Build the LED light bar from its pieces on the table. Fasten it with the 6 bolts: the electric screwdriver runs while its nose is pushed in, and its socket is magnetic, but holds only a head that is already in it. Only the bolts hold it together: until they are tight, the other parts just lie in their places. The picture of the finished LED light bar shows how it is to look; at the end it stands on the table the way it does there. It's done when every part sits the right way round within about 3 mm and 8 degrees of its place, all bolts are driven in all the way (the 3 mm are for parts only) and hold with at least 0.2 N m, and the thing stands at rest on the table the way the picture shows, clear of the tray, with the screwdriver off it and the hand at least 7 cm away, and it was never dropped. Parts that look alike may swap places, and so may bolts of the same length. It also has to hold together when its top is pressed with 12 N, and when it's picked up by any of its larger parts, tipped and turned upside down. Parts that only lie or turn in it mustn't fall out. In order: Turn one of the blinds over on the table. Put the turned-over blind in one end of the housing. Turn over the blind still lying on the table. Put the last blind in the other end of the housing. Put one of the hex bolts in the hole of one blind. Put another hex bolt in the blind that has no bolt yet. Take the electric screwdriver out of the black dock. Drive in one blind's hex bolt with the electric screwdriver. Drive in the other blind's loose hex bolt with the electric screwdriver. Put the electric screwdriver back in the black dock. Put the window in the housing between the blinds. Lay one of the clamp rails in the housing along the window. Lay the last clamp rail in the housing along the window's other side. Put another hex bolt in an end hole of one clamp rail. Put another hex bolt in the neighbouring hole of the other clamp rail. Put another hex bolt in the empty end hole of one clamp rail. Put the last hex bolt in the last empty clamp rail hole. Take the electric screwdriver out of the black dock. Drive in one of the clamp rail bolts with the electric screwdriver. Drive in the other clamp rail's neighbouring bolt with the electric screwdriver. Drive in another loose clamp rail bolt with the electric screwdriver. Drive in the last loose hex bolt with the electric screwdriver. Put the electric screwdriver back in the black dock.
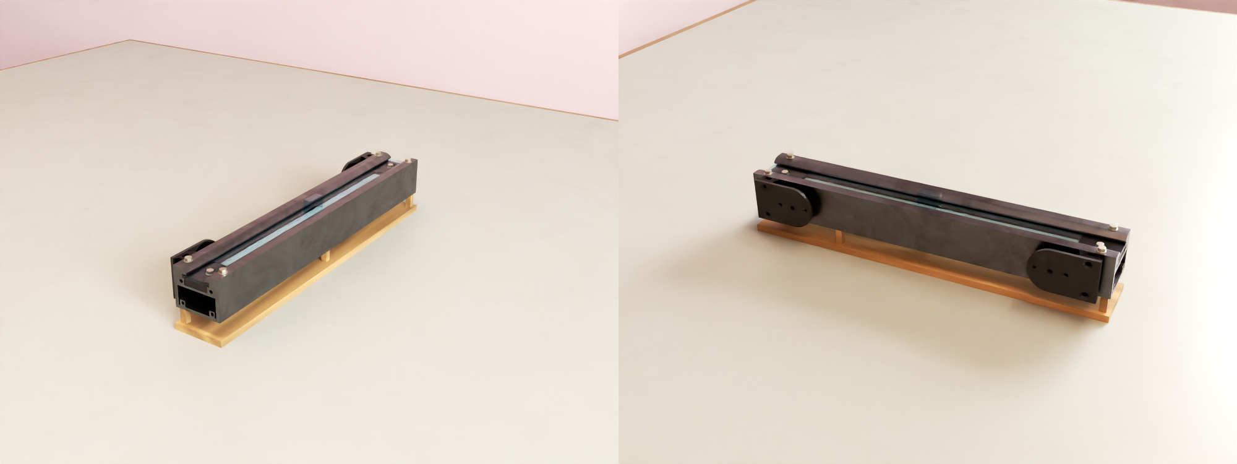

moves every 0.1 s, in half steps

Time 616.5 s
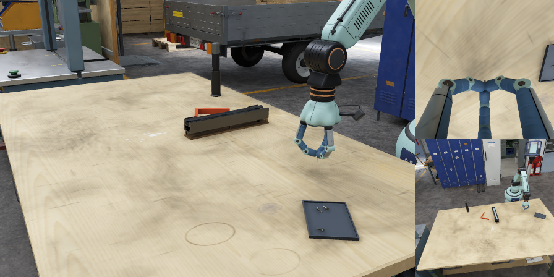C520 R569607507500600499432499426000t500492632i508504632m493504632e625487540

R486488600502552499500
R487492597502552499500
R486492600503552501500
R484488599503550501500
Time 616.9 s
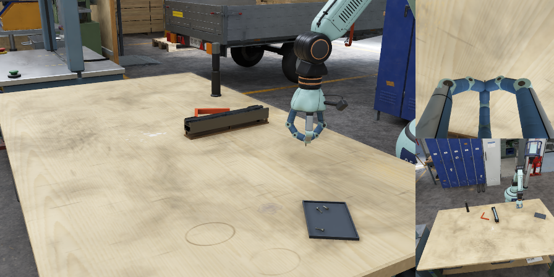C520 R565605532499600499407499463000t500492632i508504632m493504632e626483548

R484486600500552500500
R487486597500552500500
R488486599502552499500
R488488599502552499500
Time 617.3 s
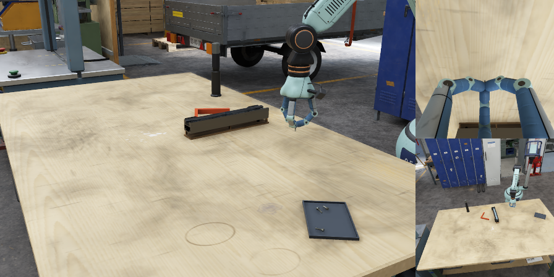C520 R562602554499600499400499502000t500492632i508504632m493504632e627481556

R484490599503552501500
R484490599503552501500
R486492600502550499500
R486492604502550499500
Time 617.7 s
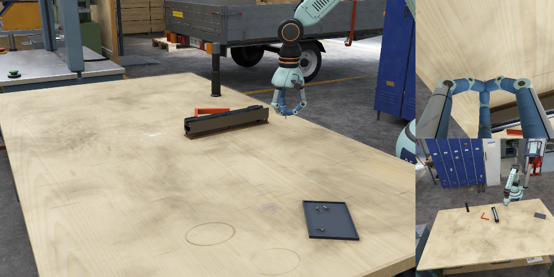C520 R559600576499600499409500541000t500492632i508504632m493504632e625482563

R486492604502552499500
R486494600502552499500
R487498595503552501500
R488498592503552501500
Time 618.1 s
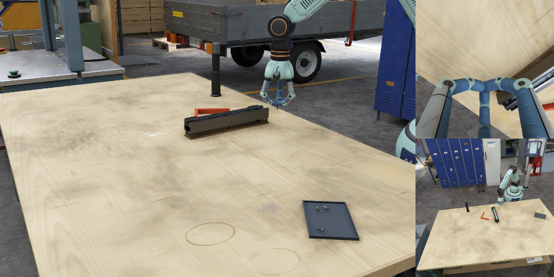C520 R555599598499600500432500573000t500492632i508504632m493504632e621484571

R488498588501552502500
R489500581500552500500
R490504568502552499500
R491508554502552499500
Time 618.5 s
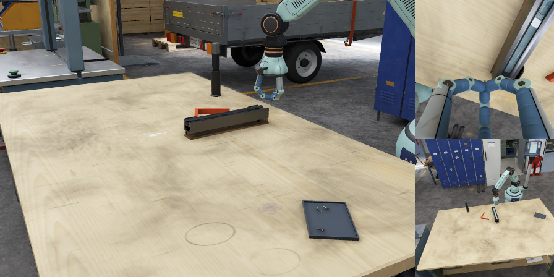C520 R553599614499600500466500594000t500492632i508504632m493504632e617488579

R492508543503546501500
R494506531503534501500
R497504519500520500500
R499502507500508500500
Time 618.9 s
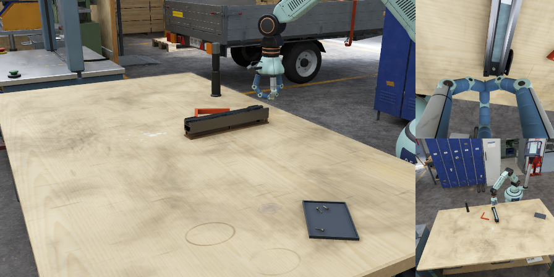C520 R552600620499600500488500599000t500492632i508504632m493504632e615491583

hold
hold
hold
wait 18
R497502499
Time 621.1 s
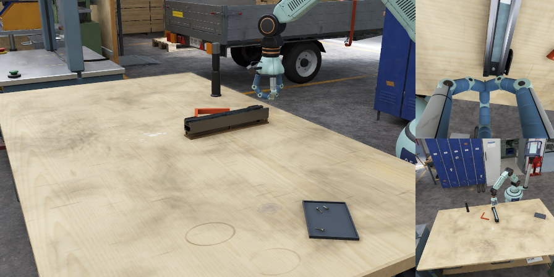C520 R552600620499600500488500599000t500492632i508504632m493504632e615491583

R494506496
R491510493
R488510492
R491512495
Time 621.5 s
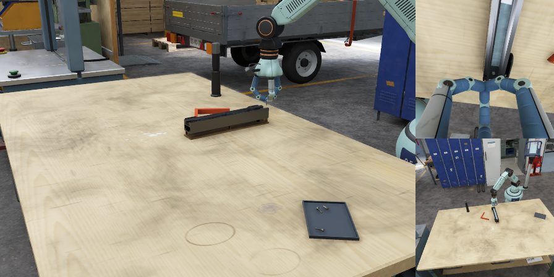C520 R550602619499600500487500599000t500492632i508504632m493504632e614492583

R495512498
R497510499
R500508500
hold
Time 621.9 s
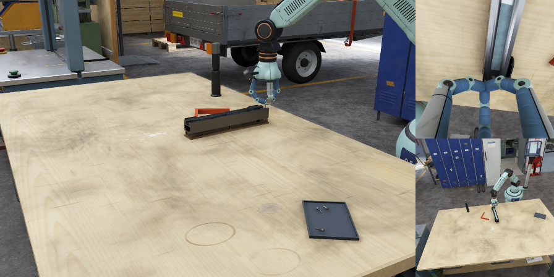C520 R549604619499600500488500599000t500492632i508504632m493504632e612493583

hold
R502502499
R500504500
R500504500t500502499i496499498m503499498
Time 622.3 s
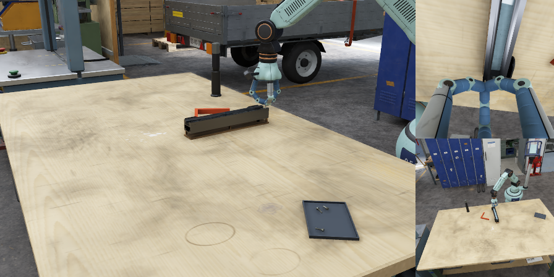C520 R549604619499600500488500599000t500493632i507503631m493504632e612493583

hold
hold
Rt500502499
hold
hold
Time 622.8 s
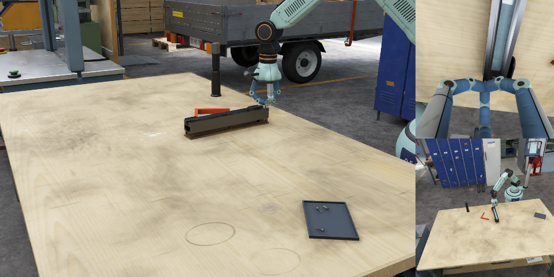C520 R549605619499600500488500599000t500493632i507503632m493504632e612493583

hold
R499502498
hold
R500504500
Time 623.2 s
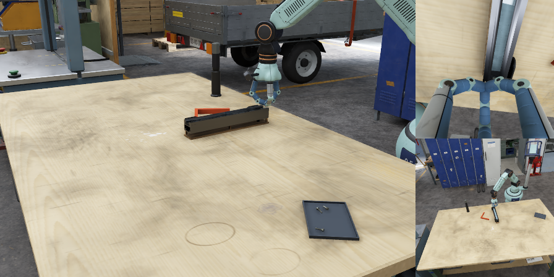C520 R549605618499600500488500599000t500494632i506503631m494504631e612493583

R500506500
R498506501
R498506501
hold
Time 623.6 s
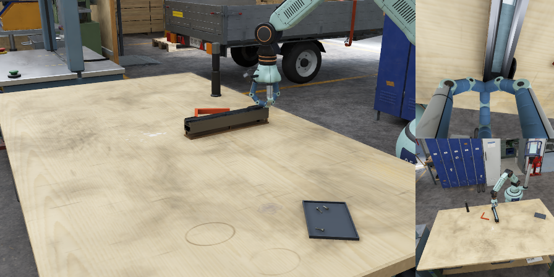C520 R549606619499600500488500599000t500493632i506503631m494504631e612494583

R499504498
R499504498
R500500500
hold
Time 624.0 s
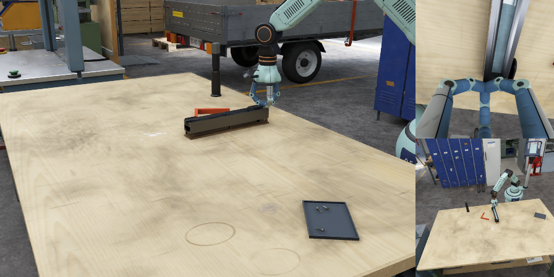C520 R549607618499600500488500599000t500494632i505503631m494504631e611494583

hold
Ri498499499
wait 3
Ri499499500m501499500
Rt500500499i499500500m501500500
Rt500498500i502501500m498501500
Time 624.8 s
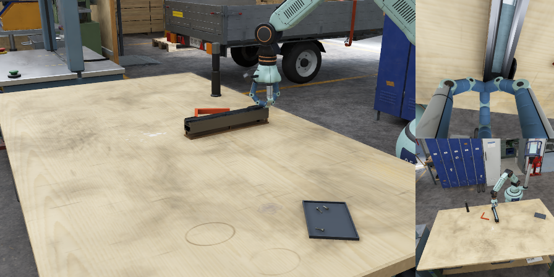C520 R549606618499600500488500599000t500493632i505503631m494504631e611494583

Rt500495500i504502500m496502500
Rt500492500i507504500m495503500
Ri506503501m495503501
hold
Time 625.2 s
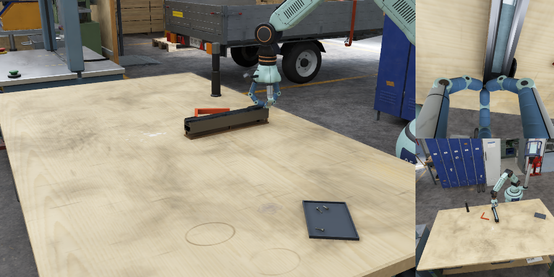C520 R549606618499600500488500599010t500486632i511506631m489506631e611494583

Ri502501501
Ri501501501
hold
hold
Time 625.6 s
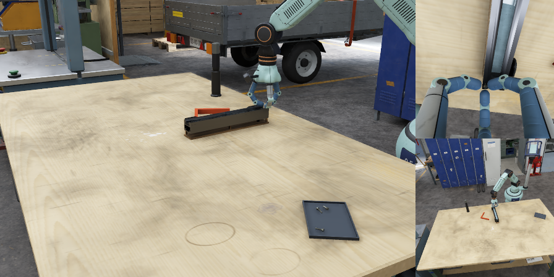C520 R549606618499600500488500599013t500485632i512507632m488507632e611494583

hold
hold
hold
R500496500
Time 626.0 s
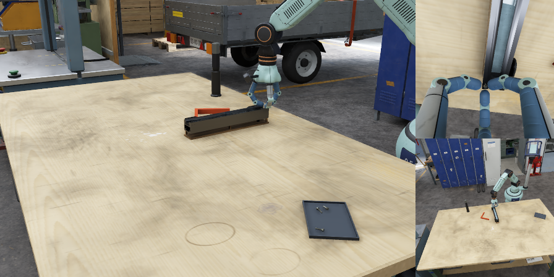C520 R549606618499600500488500599013t500485632i512507632m488507632e611494583

R500492500
R500488500
R500486500
R502484499
